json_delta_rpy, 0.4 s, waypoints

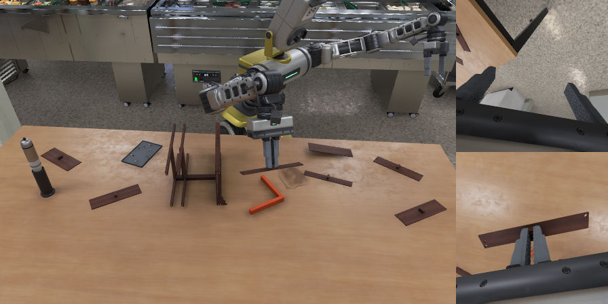R 488 -551 280, 34 -24 -91, -43 -90 7, 7. L 518 431 223, 36 -26 -89, 14 96 -23, 110. Base. Camera 958 -1134 888, -59 53 -61, 68 73 -1

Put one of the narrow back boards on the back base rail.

{"right": {"position": {"x": -10.5, "y": -9.3, "z": 0.0}, "rotation": {"roll": -0.4, "pitch": 0.3, "yaw": -1.0}, "grip": 0.00}, "left": {"position": {"x": 7.5, "y": -10.1, "z": -0.2}, "rotation": {"roll": 0.1, "pitch": 0.0, "yaw": -1.2}}, "base": {"forward": -7.1, "left": 1.1, "turn_left": -13.2}}
